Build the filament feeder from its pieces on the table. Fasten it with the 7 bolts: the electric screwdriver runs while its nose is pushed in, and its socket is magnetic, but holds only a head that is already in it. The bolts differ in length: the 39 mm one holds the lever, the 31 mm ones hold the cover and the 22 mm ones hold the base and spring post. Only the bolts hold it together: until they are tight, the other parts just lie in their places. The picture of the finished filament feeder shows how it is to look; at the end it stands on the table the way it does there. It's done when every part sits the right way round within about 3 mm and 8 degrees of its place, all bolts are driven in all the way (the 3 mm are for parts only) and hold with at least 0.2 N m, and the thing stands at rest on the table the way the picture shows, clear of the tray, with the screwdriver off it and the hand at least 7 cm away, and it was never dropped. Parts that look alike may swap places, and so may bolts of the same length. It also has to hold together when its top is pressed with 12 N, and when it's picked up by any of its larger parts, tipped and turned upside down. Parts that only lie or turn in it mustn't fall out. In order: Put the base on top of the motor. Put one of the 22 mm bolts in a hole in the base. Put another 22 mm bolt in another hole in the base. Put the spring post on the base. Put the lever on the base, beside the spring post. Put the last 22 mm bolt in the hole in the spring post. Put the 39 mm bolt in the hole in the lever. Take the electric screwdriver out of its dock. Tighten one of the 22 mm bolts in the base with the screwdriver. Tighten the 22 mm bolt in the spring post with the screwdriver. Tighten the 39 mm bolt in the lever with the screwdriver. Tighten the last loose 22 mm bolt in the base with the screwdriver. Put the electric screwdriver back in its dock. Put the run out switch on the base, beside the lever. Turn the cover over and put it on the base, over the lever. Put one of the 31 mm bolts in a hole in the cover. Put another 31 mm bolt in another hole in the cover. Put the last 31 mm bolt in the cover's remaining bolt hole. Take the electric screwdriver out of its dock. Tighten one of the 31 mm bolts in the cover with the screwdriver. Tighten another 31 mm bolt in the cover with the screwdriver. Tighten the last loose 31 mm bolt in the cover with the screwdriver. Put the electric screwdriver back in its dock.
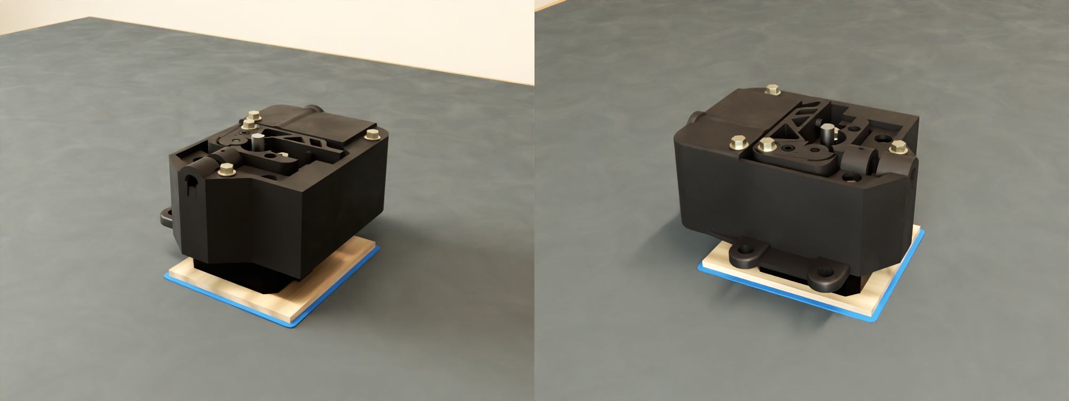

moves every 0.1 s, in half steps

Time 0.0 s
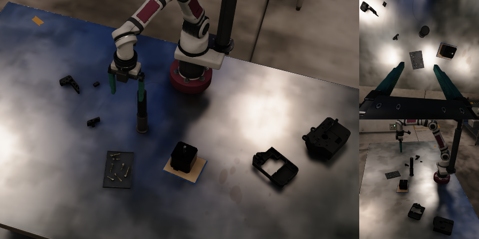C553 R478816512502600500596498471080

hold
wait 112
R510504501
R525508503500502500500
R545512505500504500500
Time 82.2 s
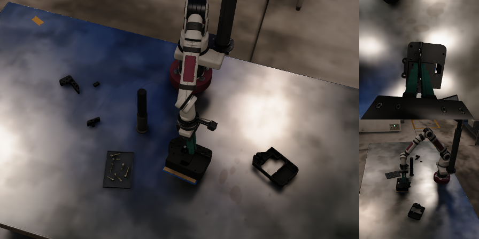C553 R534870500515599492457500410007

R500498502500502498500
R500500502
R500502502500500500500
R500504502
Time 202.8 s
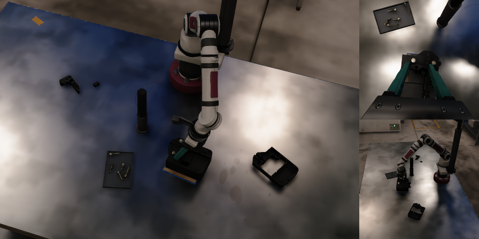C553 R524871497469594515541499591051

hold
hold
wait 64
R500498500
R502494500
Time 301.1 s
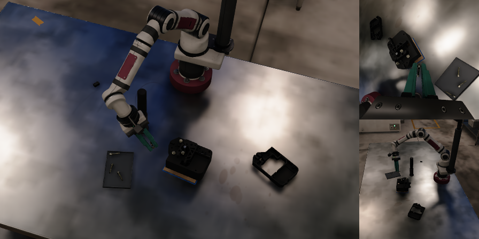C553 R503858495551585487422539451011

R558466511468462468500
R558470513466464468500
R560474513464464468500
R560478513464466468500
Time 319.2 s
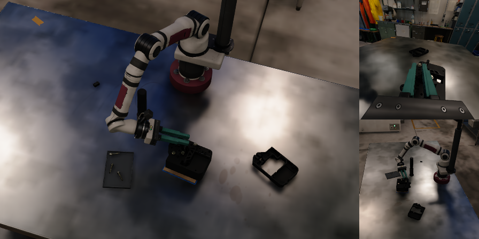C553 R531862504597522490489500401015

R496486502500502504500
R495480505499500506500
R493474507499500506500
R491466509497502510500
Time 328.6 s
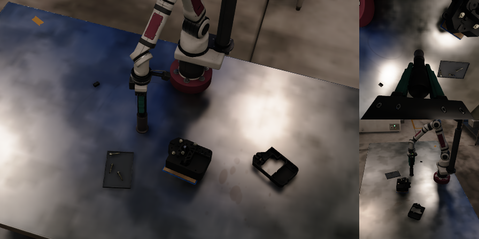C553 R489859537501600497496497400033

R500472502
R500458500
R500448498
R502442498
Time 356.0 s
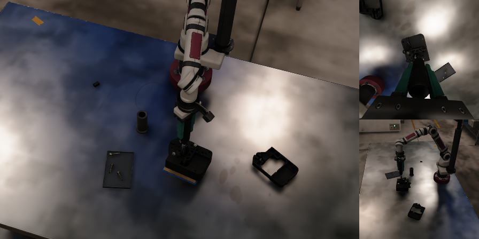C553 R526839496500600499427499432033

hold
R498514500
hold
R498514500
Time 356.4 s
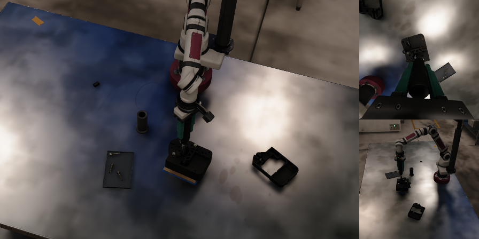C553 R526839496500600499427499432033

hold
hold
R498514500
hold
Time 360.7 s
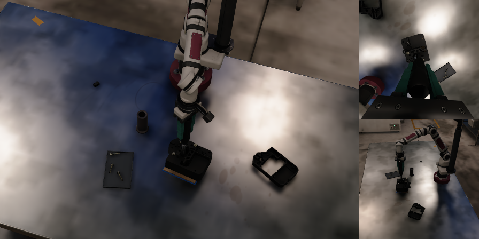C553 R526840496500600498427499432033

hold
hold
hold
hold
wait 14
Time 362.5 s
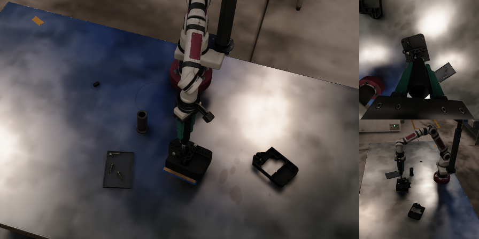C553 R526840496500600498426499432033

hold
R498514500
R498512500
R498508500
R498502500
R500492500
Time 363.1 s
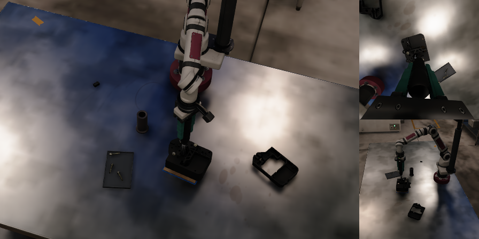C553 R526839496500600498427499432033

R500482500
R502474502
R504462503
R511460507
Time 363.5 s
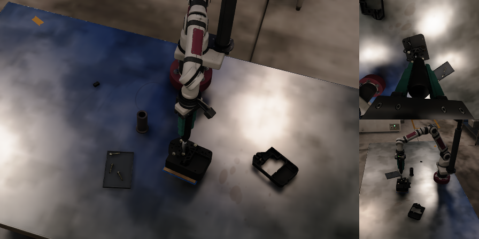C553 R527834496499600498427498432033

R516462512
R522468515
R526478519
R529492521500500498500
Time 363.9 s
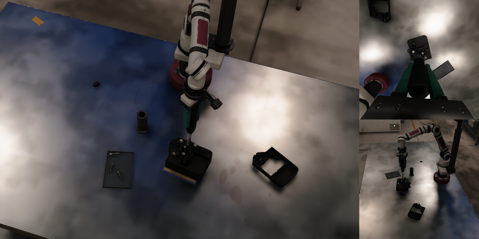C553 R531828500499600498427498432033

R529506521
R524516517
R518520512
R511518507
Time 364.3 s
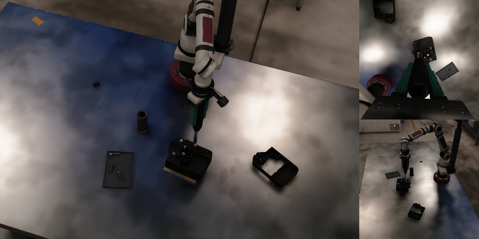C553 R536831503500600498427498432033

R504512503
R500506502
hold
hold
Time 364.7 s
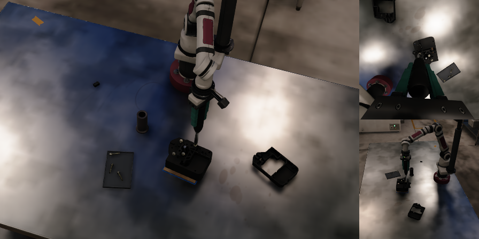C553 R537833504500600498427498432033

R500498500
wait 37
R500500500
R500506498
R500512498
R500516500
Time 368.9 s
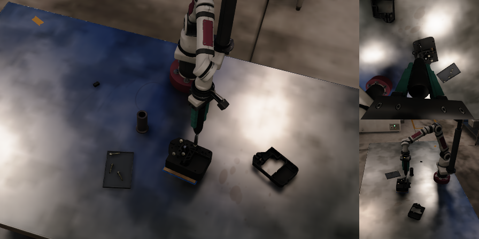C553 R537834504500600498426498432033

R500520502
R500518502
hold
R500510500
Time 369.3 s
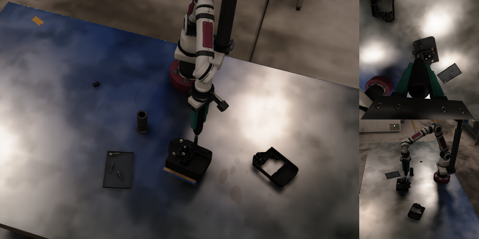C553 R537836504500600498427499432033

R500512500
hold
R500512500
hold
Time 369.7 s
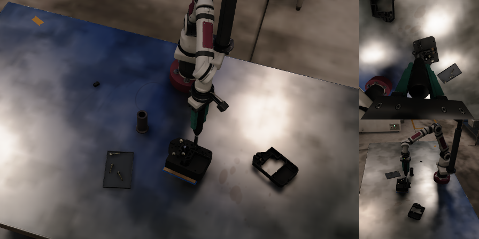C553 R537836504500600498427499432033

R502512500
hold
R500514500
hold
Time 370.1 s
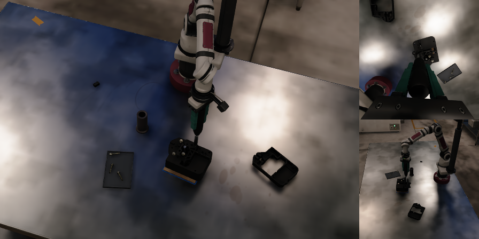C553 R537837504500600498427499432033

hold
hold
hold
hold
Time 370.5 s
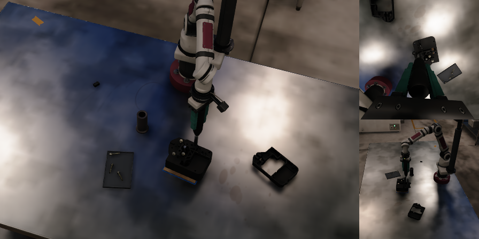C553 R537837504500600498427499432033

R500512500
R500514500
hold
hold
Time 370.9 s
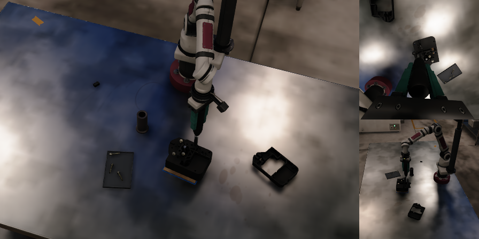C553 R537837504500600498427499432033

hold
hold
hold
R500514500
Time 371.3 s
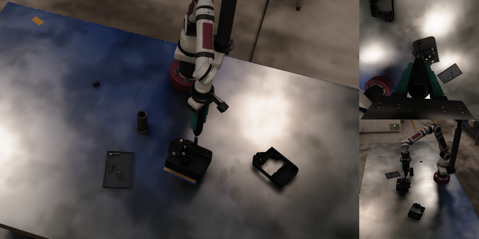C553 R537837504500600498427499432033

hold
hold
hold
hold
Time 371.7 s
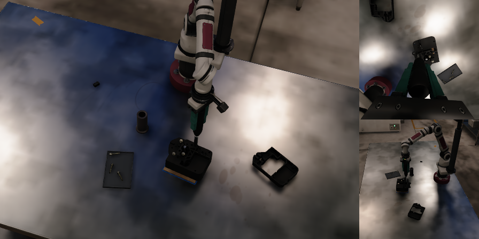C553 R537838504500600498427499432033

hold
hold
R500512500
hold
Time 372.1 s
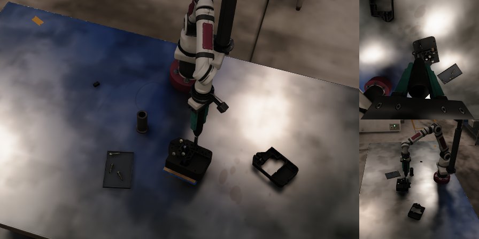C553 R537838504500600498427498432032

R500512500
R500512500
R500514500500502500500
hold
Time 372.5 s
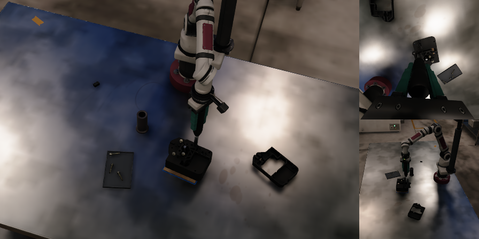C553 R537838504500600498427499432032

hold
hold
hold
hold
R500512500
hold
R500514500
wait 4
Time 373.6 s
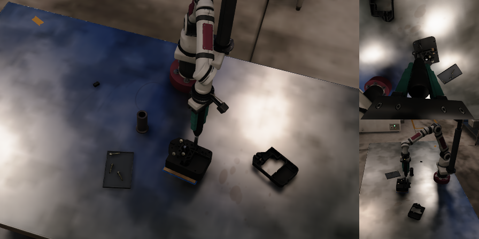C553 R537838504500600499427499432032

hold
R500512500
hold
hold
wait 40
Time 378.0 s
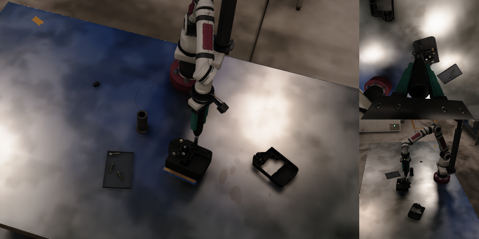C553 R537838504500600499427499432032

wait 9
R500510500
R500506500
R500502500
R500494500
R500488500
R496480502
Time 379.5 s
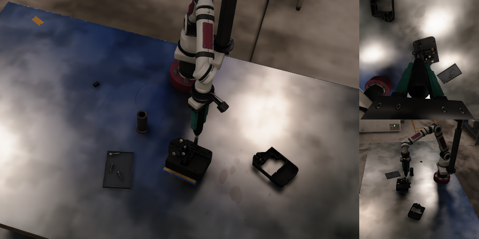C553 R537837504500600498427499432032

R492468503
R487468506
R479472511
R472478516
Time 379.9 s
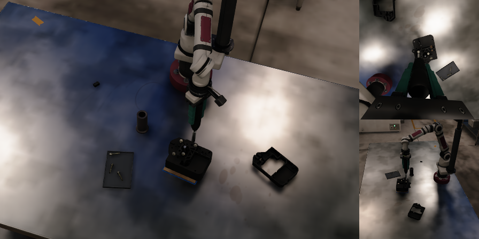C553 R534831505500600498427499432032

R466492518
R466504516
R469518514
R475526511
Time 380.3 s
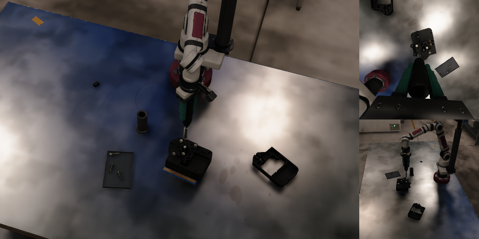C553 R527832508500600498427499432032

R483526508
R493520505
R496514502
R498508502
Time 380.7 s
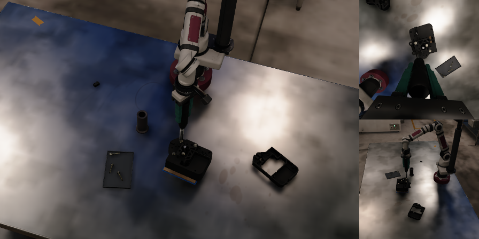C553 R524837509500600498427499432032

hold
R500498500
hold
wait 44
R500502500
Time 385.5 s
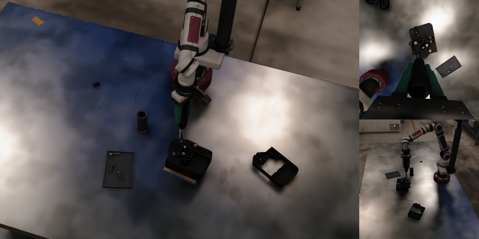C553 R524837510500600498427498432032

R500508500
R500514502
R500516500
R500520500
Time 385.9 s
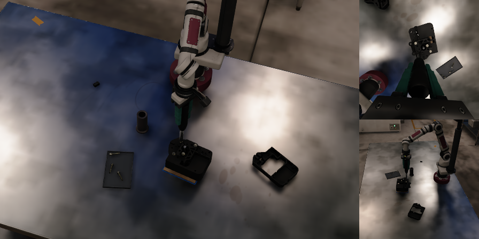C553 R524839510500600498427499432032

R498518500
hold
hold
R500512502
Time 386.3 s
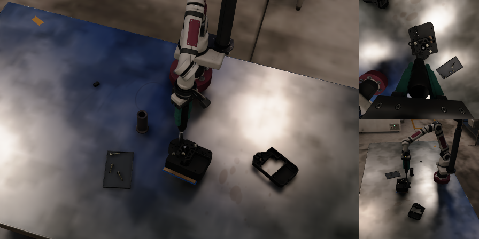C553 R524840510500600498427499432032

hold
R500514500
hold
hold
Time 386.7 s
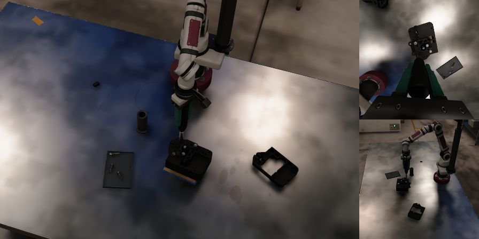C553 R524841510500600498427499432032

hold
hold
hold
R500514500
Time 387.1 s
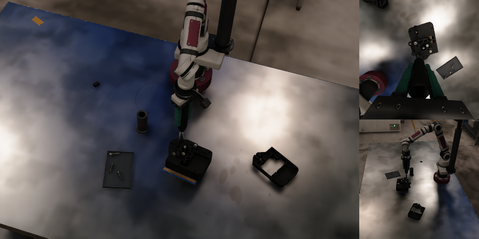C553 R524841510500600498427499432032

hold
hold
R500514502498500500500
hold
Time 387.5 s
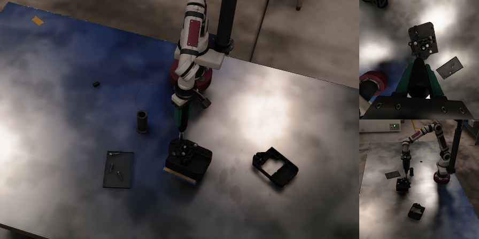C553 R524841510500600498427498432032

hold
hold
hold
hold
